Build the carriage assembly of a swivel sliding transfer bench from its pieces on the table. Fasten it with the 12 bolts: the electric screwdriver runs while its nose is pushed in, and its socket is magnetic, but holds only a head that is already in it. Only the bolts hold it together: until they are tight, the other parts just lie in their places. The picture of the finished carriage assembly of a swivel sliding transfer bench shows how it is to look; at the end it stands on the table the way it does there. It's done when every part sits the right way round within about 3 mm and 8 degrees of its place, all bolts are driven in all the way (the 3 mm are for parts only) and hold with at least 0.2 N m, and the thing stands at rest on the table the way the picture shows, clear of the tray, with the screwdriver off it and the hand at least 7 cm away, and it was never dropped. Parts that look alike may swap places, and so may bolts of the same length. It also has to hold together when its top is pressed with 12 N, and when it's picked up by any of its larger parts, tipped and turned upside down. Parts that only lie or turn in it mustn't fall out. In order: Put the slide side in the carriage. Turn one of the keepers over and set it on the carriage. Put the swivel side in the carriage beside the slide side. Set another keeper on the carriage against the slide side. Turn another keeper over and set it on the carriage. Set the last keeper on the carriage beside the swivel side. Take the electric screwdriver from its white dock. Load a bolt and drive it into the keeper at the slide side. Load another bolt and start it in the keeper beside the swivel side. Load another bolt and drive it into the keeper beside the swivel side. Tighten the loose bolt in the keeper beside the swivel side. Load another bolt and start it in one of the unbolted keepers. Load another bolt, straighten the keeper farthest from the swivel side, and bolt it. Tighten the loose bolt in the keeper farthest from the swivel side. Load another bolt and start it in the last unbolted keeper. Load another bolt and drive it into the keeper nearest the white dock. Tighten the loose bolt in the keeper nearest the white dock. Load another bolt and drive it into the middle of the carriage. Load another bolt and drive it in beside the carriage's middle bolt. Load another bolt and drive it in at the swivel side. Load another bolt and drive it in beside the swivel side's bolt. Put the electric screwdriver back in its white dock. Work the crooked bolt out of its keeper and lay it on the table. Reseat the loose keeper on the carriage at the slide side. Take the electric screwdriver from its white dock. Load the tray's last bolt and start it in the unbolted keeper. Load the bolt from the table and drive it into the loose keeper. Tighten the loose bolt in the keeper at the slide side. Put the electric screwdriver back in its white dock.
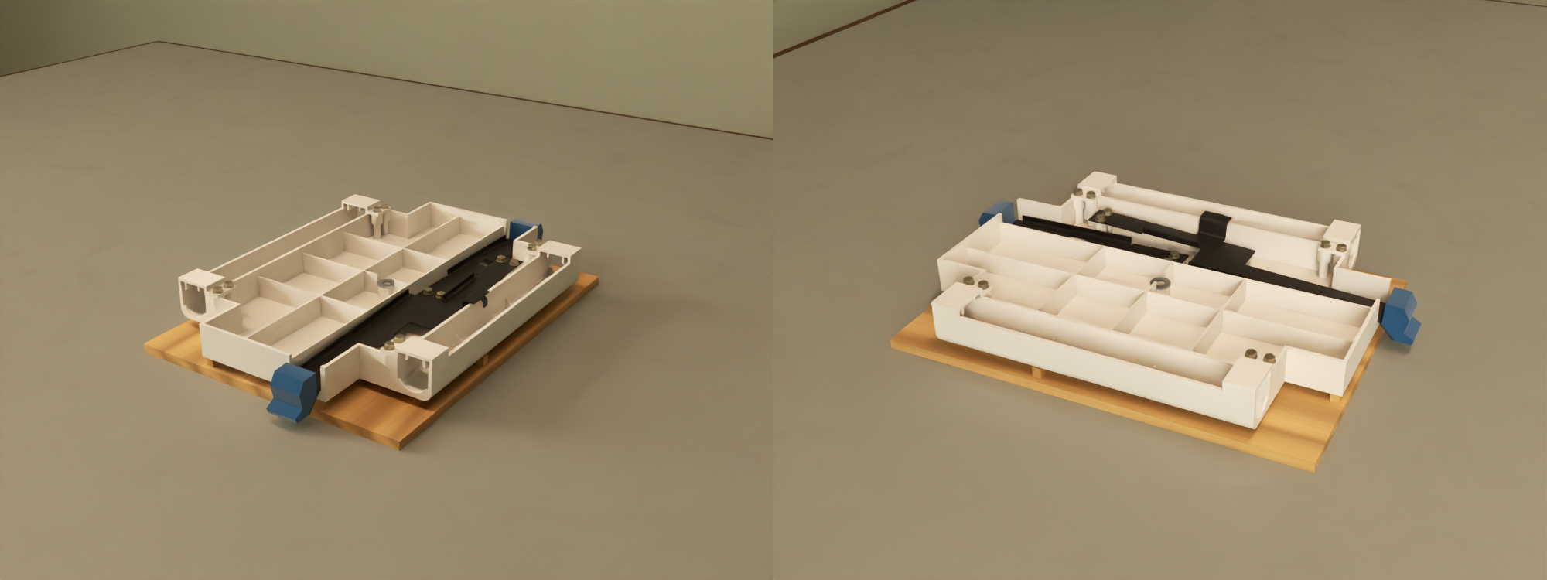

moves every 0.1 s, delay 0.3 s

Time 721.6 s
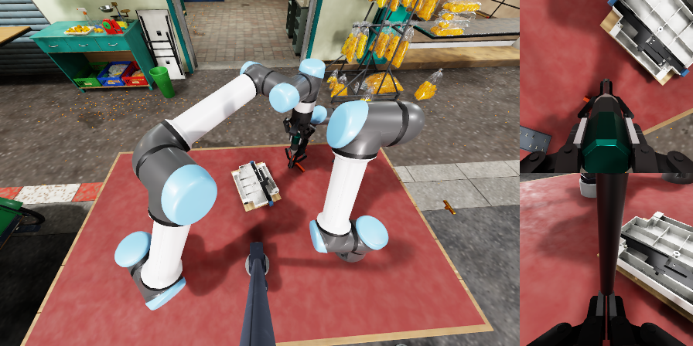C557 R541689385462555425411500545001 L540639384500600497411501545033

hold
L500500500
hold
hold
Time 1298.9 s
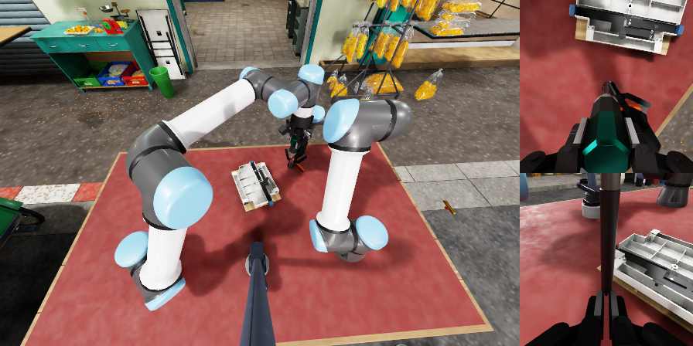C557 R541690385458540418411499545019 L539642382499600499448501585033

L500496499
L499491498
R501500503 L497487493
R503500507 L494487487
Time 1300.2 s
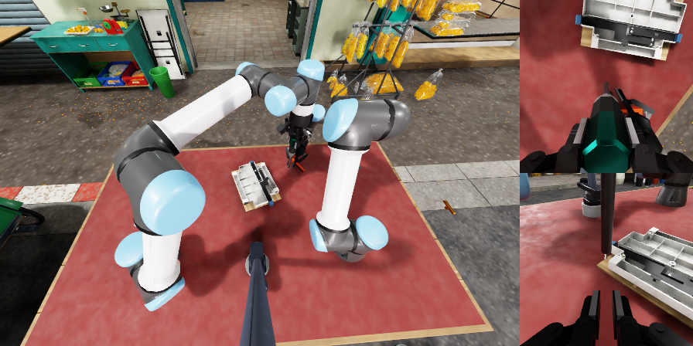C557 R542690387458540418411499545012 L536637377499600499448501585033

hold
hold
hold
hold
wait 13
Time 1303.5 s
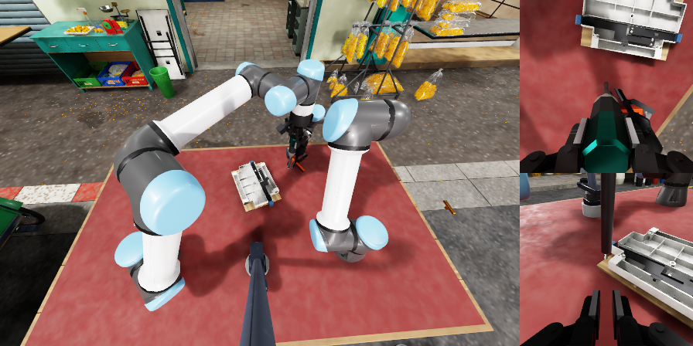C557 R542690387458540418411499545012 L536637377499600499448501585033

hold
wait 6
R502500503 L497500499500499500500
R504500508 L492502499500497500500
R501500513502498501500 L484505499500493500500
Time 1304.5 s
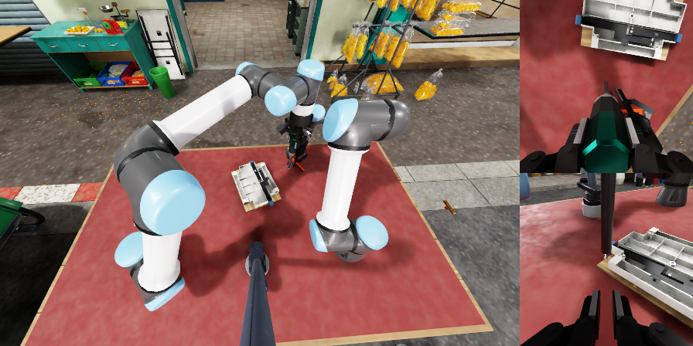C557 R542690387458540418411499545012 L536637377499600499448501585033

R493500518506494502500 L475509499500489500500
R484500516509491503500 L467511499500486500500
R476500511510489503503 L462511499500484500500
R472501507511488504503 L460511498500483500500
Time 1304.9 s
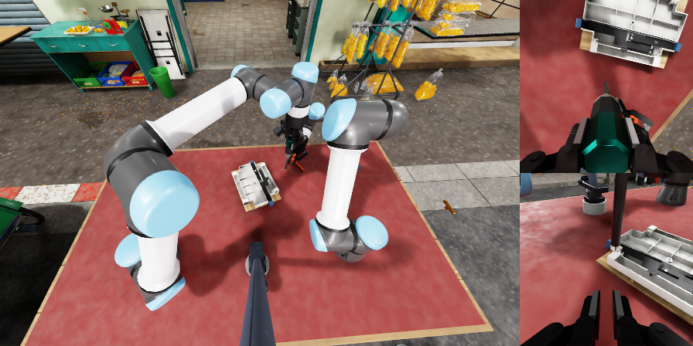C557 R542690392461542418409496542012 L530639377499600498439501580033

R472501506512488504494 L460511498500484500500
R472501507512489504500 L461512498500484501500
R472501507512489504500 L462511498500484501500
R471501507512489505500 L469515499500487501500
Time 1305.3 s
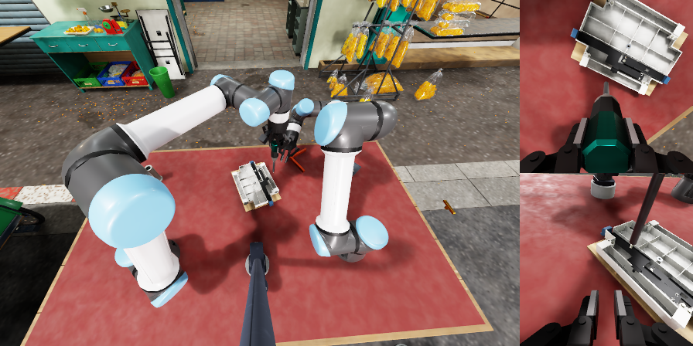C557 R531690397472554421404486523010 L513645376501600498422502562033

R472501508512489505500 L480521500500492500500
R472502508512489504500 L490521500500496500500
R471501508512489504500 L497515500500498500500
R470501508512488504500 L501508500
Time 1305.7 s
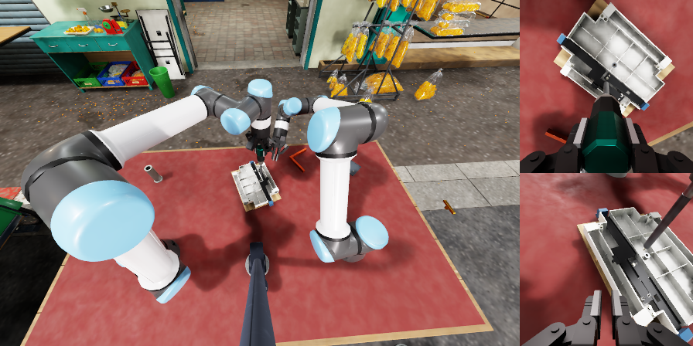C557 R517690400483568429403476501009 L499654376501600498411502546033

R472501508512489504500 L501503500
R475507507510490504500
R481515506508492503500
R488519504505495502500
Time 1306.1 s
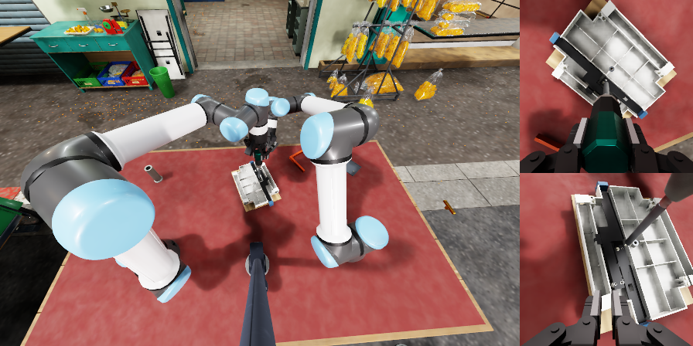C557 R504691404490579439406472479009 L499658376501600498411501545033

R496517502
R500511500
hold
R500501500
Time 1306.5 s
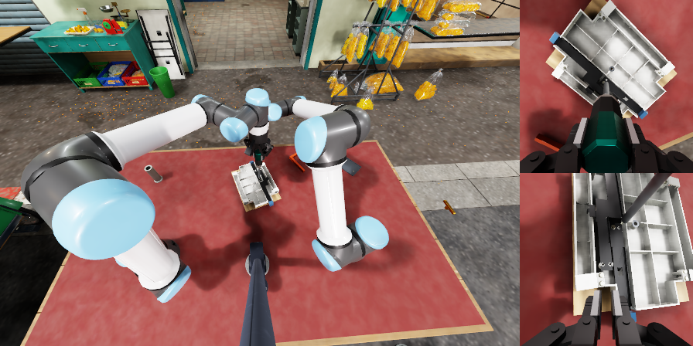C557 R500698405492582443409471471009 L499658376501600498411501545033

hold
hold
hold
hold
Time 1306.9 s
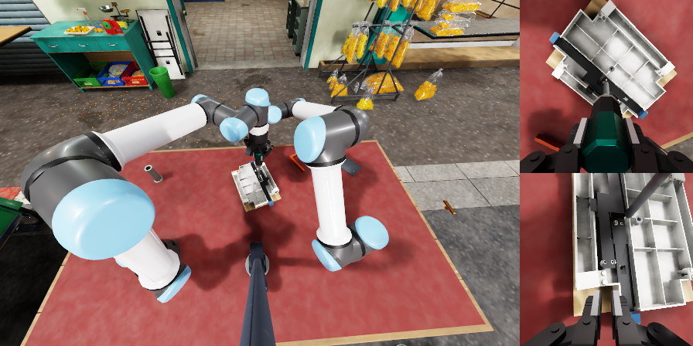C557 R500699405492582443409471472009 L499658376501600498411502545033

hold
hold
hold
hold
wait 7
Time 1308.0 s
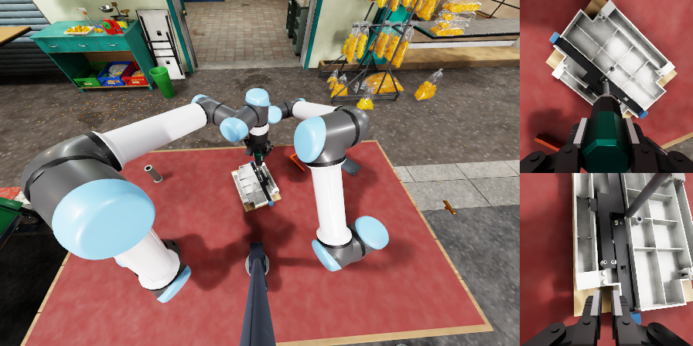C557 R500699405492582443409471472009 L499658376501600498411502545033

hold
hold
hold
hold
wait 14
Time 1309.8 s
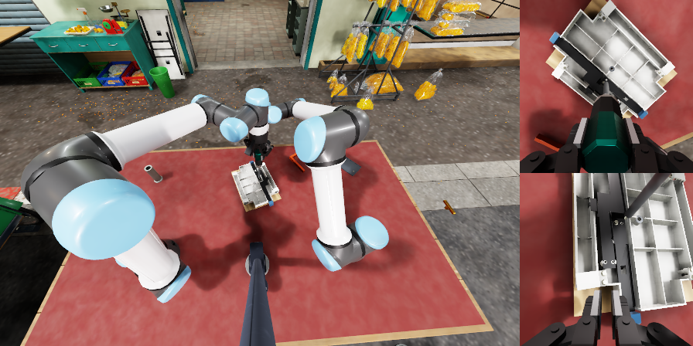C557 R500699405492582443409471472009 L499658376501600498411502545033

hold
hold
hold
hold
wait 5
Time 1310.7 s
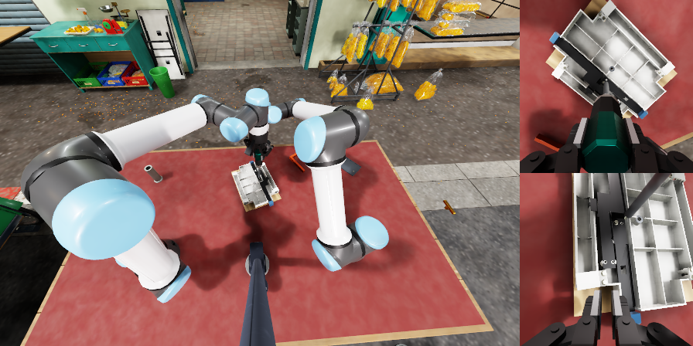C557 R500699405492582443409471472009 L499658376501600498411502545033

hold
hold
hold
hold
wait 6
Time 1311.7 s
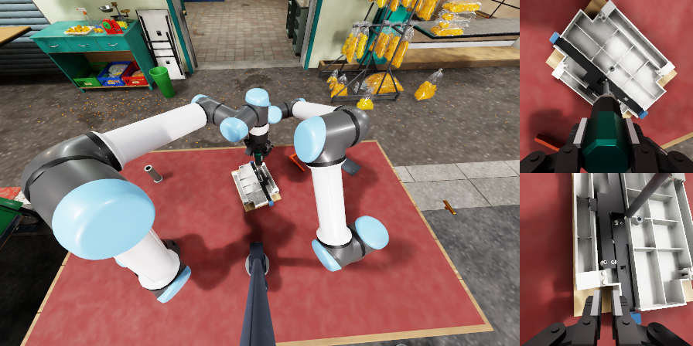C557 R500699405492582443409471472009 L499658376501600498411502545033

hold
hold
hold
hold
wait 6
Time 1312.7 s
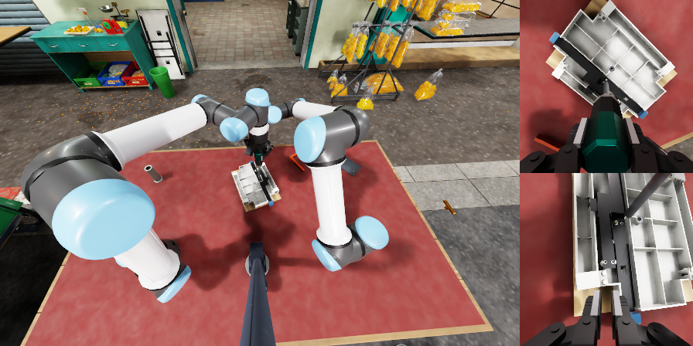C557 R500699405492582443409471472009 L499658376501600498411502545033

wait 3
R500501500 L500500500
R500506500 L500502499
R500512501 L499504498
R499517501 L499505498
R499519501501501500500 L499505499
R500516501
R500511500
